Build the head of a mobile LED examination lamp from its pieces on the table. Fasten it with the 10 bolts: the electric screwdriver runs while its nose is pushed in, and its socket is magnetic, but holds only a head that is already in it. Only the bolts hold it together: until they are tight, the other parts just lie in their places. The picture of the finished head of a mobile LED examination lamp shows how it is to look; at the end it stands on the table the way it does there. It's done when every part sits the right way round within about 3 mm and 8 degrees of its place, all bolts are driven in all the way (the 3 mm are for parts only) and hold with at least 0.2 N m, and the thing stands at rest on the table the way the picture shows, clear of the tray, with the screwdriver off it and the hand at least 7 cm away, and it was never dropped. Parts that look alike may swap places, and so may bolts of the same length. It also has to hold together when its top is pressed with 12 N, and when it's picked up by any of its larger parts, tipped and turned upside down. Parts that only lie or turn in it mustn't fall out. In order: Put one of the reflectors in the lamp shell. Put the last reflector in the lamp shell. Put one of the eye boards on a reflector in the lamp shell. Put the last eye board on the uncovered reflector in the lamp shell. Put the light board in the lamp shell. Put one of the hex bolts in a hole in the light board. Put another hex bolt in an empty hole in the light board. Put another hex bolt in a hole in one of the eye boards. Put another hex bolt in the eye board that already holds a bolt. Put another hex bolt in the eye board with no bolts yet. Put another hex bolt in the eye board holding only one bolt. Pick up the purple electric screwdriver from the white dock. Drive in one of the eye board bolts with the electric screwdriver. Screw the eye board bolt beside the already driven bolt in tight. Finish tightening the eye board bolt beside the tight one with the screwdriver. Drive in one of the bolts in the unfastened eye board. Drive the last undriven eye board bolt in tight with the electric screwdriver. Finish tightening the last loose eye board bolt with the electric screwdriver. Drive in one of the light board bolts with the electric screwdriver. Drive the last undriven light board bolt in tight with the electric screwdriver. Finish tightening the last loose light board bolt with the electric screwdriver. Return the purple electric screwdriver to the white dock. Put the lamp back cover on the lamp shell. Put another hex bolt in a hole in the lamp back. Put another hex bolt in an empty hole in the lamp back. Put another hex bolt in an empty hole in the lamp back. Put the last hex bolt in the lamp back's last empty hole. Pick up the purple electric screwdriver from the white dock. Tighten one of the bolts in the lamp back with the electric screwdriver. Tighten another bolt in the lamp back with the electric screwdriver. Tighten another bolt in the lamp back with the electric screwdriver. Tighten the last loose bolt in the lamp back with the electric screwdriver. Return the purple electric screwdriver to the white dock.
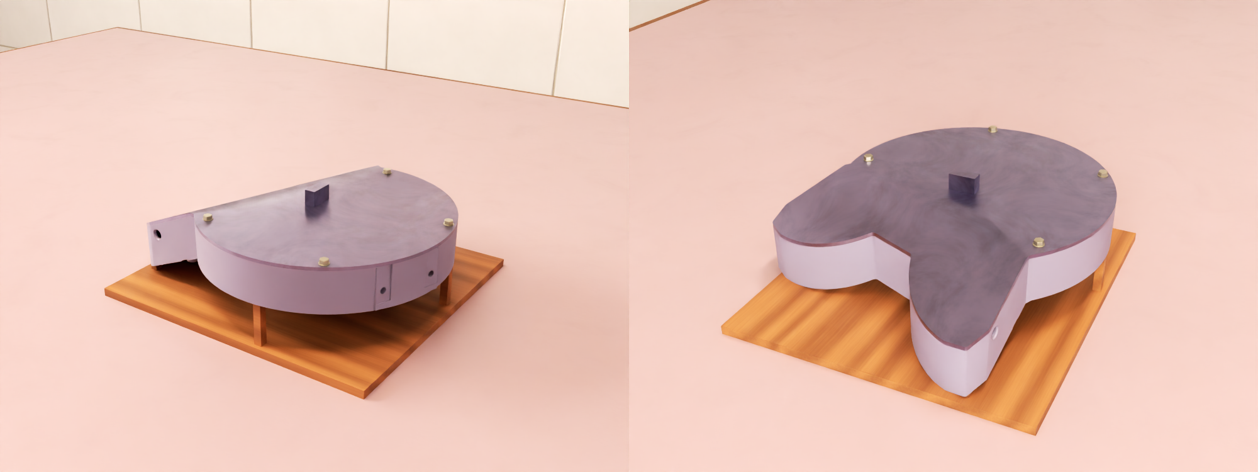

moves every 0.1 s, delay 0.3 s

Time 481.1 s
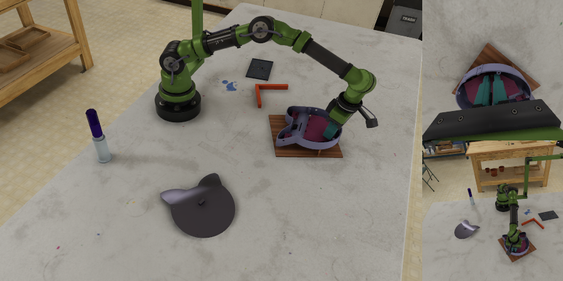C545 R601690450488599510434500425010e543615483

hold
hold
hold
hold
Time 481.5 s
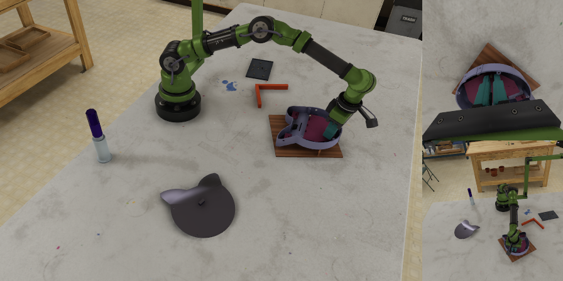C545 R601690450488599510434500425010e543615483

hold
hold
hold
hold
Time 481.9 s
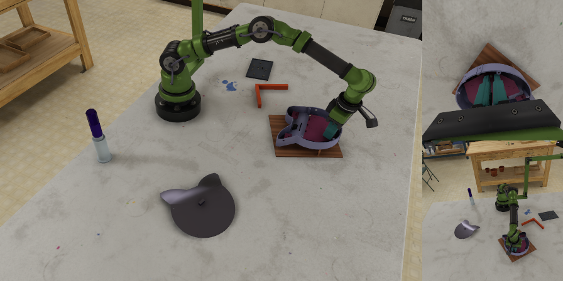C545 R601690450488599510434500425010e543615483

hold
hold
hold
hold
